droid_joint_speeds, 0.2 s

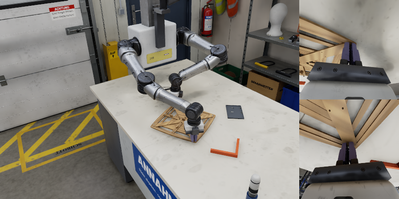R joints 75 12 -88 37 -98 78 50, 705 -176 25, 0 0 -100, 43 91 0, 5. L joints 85 7 -113 111 77 -70 -32, 353 -50 25, -1 0 -100, -66 75 0, 5. Torso joints 262. Base. Camera 1524 -851 896, -77 40 -51, 49 87 -6

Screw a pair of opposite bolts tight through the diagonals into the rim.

[0.04, 0.03, -0.01, 0.07, -0.02, 0.02, 0.07, 1.00, 0.02, 0.02, 0.04, 0.01, 0.06, 0.00, -0.07, 1.00, 0.001, 0.000, 0.000, 0.00]
